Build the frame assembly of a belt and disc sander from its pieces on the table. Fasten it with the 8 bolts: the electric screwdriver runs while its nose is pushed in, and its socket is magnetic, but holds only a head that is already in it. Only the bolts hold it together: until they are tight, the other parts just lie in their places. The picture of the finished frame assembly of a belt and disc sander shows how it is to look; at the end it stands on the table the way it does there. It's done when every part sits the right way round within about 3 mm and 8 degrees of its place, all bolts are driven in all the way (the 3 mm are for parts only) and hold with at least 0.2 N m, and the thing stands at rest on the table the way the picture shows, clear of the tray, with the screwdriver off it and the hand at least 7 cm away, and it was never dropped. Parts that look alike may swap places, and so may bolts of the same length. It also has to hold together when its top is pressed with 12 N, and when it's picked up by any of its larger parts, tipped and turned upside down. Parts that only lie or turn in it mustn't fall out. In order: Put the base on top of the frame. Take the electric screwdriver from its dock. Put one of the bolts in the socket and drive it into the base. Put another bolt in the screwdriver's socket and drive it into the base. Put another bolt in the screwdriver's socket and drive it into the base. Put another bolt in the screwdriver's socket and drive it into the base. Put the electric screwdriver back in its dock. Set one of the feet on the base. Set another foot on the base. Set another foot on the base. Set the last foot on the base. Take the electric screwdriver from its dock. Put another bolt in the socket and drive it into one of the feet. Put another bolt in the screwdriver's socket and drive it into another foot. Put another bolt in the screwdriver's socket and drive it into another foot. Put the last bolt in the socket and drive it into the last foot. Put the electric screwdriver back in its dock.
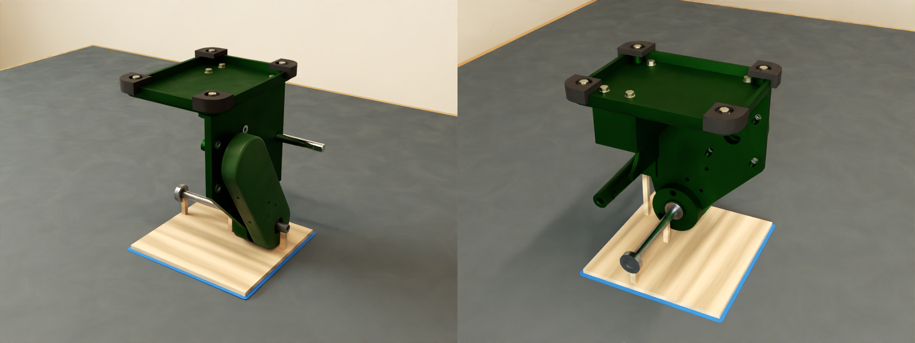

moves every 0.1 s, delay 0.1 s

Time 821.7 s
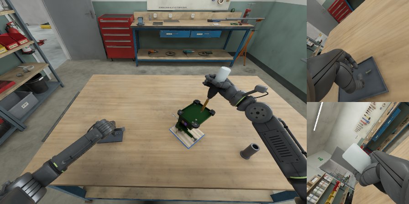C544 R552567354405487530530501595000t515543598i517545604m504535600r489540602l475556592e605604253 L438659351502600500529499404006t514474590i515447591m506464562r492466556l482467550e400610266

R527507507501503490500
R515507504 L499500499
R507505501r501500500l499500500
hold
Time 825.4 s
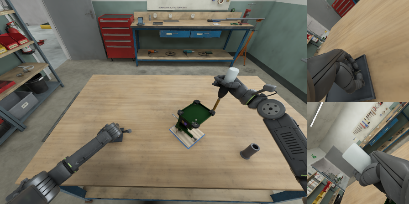C544 R561571357406497533533496594000t515543598i517545604m504535600r489540602l476556592e607602253 L441667352500600501537500407005t514473590i515448592m506464562r492467555l482467550e407614268

hold
R499498499
hold
L499500499
L499501499
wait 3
L500501499t500499500i500501501
Li500501500
Lt501496499i501504499m500500498r500500499l500500499
Lt501493497i501506497m500500497r500500497l500500498
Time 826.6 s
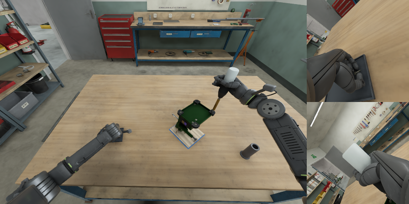C544 R561571358406497533533496594000t515543598i517545604m504535600r489540602l476556592e607602253 L441667353500600501537501407003t514472590i515449591m506464562r492466555l482467550e407614268

L499501499
L499501499t501495498m500500497l501500498
Li500502500m500500497r500500498l501500498
Lr500500498
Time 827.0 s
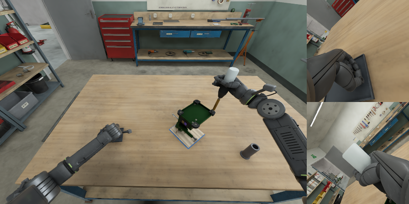C544 R561570358406497533533496594000t515543598i517545604m504535600r489540602l476556592e607602253 L441668352500600501537501407000t515466588i516453589m506463558r492467552l483467547e407614268

L499501499t500497500i500503500m500500497r500500498l500500498
Lr500500498l500500498
Li501504499m500500497r500500498
Lt500497499r500499498l500500498
